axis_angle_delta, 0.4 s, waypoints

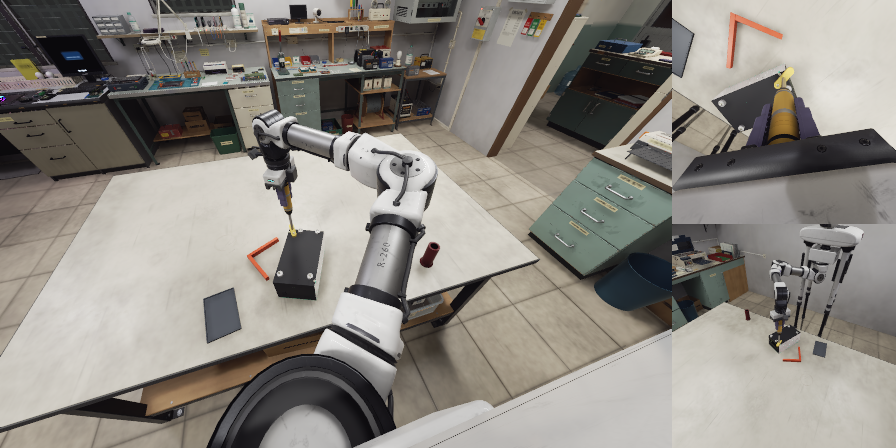R 816 -36 250, 0 -1 -100, 86 -51 0, 30. Base. Head -17 47. Camera 246 -23 713, 66 -20 -73, -29 -96 0

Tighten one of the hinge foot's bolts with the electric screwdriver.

position: 0.0 0.0 -0.6; rotation: 1.00 0.03 0.03 0.2; gripper: 0.1
base: 0.0 0.0 0.0
head: 0.1 0.0
